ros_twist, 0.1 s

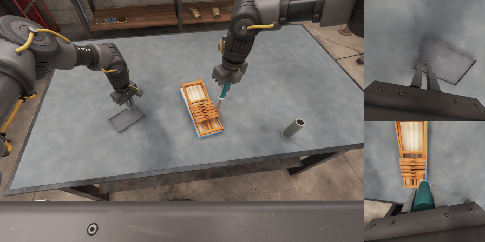R 569 -163 196, 2 0 -100, 50 -86 1, 34. L 616 247 32, 0 0 -100, -80 60 0, 12. Base. Head 0 58. Camera 120 0 689, 53 0 -85, 0 -100 0

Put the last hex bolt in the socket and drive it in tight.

right_twist: {linear: {x: 0.000, y: 0.000, z: 0.000}, angular: {x: 0.00, y: 0.00, z: 0.00}}
right_gripper: {position: 0.000}
left_twist: {linear: {x: 0.000, y: 0.000, z: 0.000}, angular: {x: 0.00, y: 0.00, z: 0.00}}
left_gripper: {position: 0.012}
cmd_vel: {linear: {x: 0.000, y: 0.000}, angular: {z: 0.00}}
head: {pan: 0.00, tilt: 0.00}
